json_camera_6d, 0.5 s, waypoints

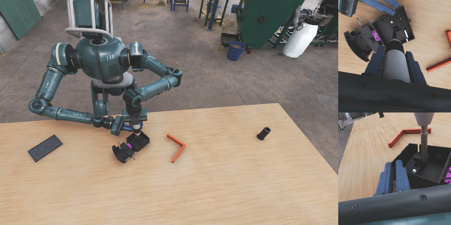R -207 99 952, 96 25 14, -9 75 -66, 7. L -167 75 828, -7 65 75, 99 -7 15, 37. Base. Camera 863, 6 -65 -75
{"right": {"position": [-0.207, 0.099, 0.952], "rotation": [0.269, -0.615, -0.742, -0.095, 0.749, -0.656], "gripper": 0.007}, "left": {"position": [-0.167, 0.075, 0.828], "rotation": [-0.149, -0.754, 0.640, 0.987, -0.069, 0.148], "gripper": 0.037}, "base": [0.000, 0.000, 0.000]}

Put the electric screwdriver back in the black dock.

{"right": {"position": [-0.209, 0.103, 0.955], "rotation": [0.274, -0.611, -0.742, -0.094, 0.751, -0.653], "gripper": 0.009}, "left": {"position": [-0.180, 0.053, 0.828], "rotation": [-0.149, -0.755, 0.638, 0.987, -0.072, 0.145], "gripper": 0.001}, "base": [0.000, 0.000, 0.000]}
